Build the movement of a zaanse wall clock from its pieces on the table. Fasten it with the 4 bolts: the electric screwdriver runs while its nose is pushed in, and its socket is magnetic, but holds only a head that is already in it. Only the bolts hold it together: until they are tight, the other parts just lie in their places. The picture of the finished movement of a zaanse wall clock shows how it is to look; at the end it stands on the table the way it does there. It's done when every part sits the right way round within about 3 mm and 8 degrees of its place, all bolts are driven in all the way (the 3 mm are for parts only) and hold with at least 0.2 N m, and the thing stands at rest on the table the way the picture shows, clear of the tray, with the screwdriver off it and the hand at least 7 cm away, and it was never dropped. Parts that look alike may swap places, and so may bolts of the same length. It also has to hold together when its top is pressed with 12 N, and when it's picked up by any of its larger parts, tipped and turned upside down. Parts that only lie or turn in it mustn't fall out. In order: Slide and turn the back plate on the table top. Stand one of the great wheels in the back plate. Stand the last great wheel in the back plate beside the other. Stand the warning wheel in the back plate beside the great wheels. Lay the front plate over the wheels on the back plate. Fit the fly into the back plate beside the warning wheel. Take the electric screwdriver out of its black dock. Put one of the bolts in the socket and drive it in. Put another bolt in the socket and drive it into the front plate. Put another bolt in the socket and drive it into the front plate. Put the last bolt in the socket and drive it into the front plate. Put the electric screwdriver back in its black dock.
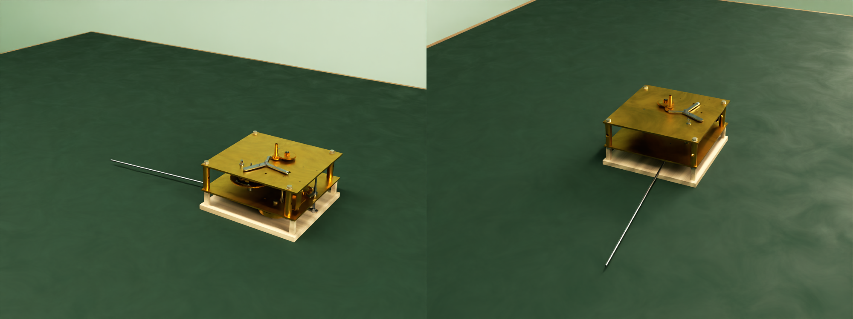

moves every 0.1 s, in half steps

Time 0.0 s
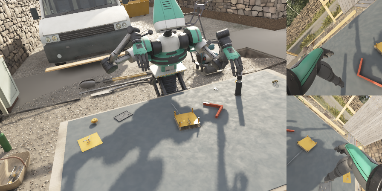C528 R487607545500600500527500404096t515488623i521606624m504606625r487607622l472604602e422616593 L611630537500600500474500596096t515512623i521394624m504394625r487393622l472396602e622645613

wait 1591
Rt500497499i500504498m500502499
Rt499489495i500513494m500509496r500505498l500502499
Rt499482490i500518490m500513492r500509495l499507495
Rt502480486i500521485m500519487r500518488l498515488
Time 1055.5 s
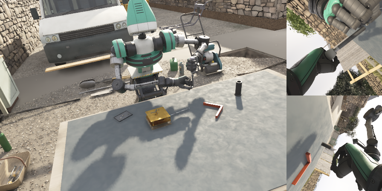C528 R563667567579526445557500582000t518540606i519553608m507543571r490541563l478540557e432660595 L568629553526502404596494526000t535435602i520462568m505463568r491468564l478469561e609624684

Ll500490487
hold
hold
hold
Lr499490490
Li500494488
Lt498494496
hold
hold
Li501494488
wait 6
Li502494488
Lt499495497
hold
hold
L496500501502504500500
L492500500502510500500i501494488
L490500498500512500500r500490491
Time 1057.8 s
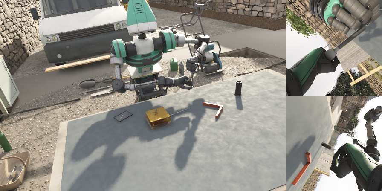C528 R563667567579526445557500582000t518540606i519553608m507543571r490541563l478540557e432660595 L567630553523502403597494523000t535435602i520462568m505463568r491468564l478469561e610622683

L494500499500512500500
L492502500500512500500
L494500500502512500500
L491504502502512500500
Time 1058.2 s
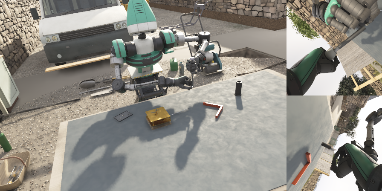C528 R563667567579526445557500582000t518540606i519553608m507543571r490541563l478540557e432660595 L565630552515501401599494515000t535435602i520462568m505463568r491468564l478469561e611615681

L494502500502510500500r499490490
hold
hold
Lr498491490
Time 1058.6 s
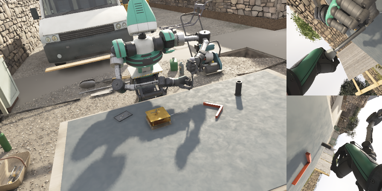C528 R563667567579526445557500582000t518540606i519553608m507543571r490541563l478540557e432660595 L565630552511502401599495511000t535435602i520462568m505463568r491468564l478469561e611614681

hold
hold
L498500501
hold
Rt499501499
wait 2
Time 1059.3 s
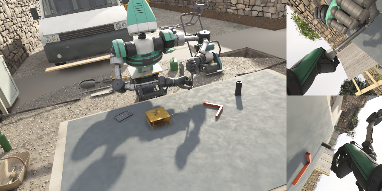C528 R563667567579526445557500582000t517540606i519553608m507543571r490541563l478540557e432660595 L565630552511502401599495511000t535435602i520462568m505463568r491468564l478469561e611614681

hold
hold
Lr499490491
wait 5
Li500494488
hold
hold
Li501494488
hold
hold
hold
L498502501
hold
L496504499
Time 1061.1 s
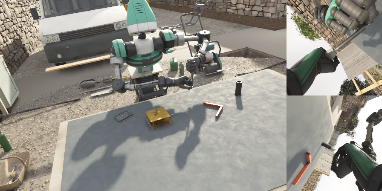C528 R563667567579526445557500582000t517540606i519553608m507543571r490541563l478540557e432660595 L564631552511502401599495511000t535435602i520462568m505463568r491468564l478469561e611614681

Rt501501500
L498502501
Lt499495496r499490490
hold
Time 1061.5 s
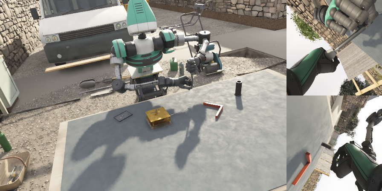C528 R563667567579526445557500582000t518540606i519553608m507543571r490541563l478540557e432660595 L564631552511502401599495511000t535435602i520462568m505463568r491468564l478469561e611614680

L498502501
hold
Li502494488
hold
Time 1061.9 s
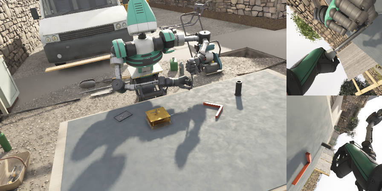C528 R563667567579526445557500582000t518540606i519553608m507543571r490541563l478540557e432660595 L564631552511502401599495511000t535434601i520462568m505463568r491468564l478469561e611614680

L498502501t499495498
Li501494488
hold
Lt499495497
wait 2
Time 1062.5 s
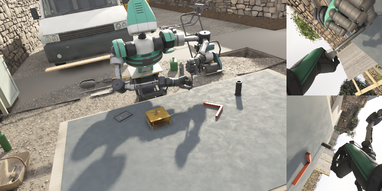C528 R563667567579526445557500582000t518540606i519553608m507543571r490541563l478540557e432660595 L564632552511502401599495511000t535435602i520462568m505463568r491468564l478469561e611614680

hold
hold
hold
hold
Lt499494496
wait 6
Rt499500499 Lt498494496
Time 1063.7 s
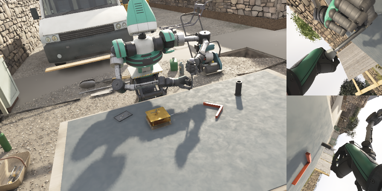C528 R563667567579526445557500582000t518540606i519553608m507543571r490541563l478540557e432660595 L564632552511502401599495511000t536435602i520462568m505463568r491468564l478469561e611614680

hold
hold
Rt500501500
hold
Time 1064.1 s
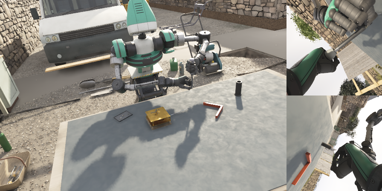C528 R563667567579526445557500582000t517540606i519553608m507543571r490541563l478540557e432660595 L564632552511502401599495511000t535435602i520462568m505463568r491468564l478469561e611614680

hold
Li500494488
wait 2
Li501494488
hold
Lr499491490
hold
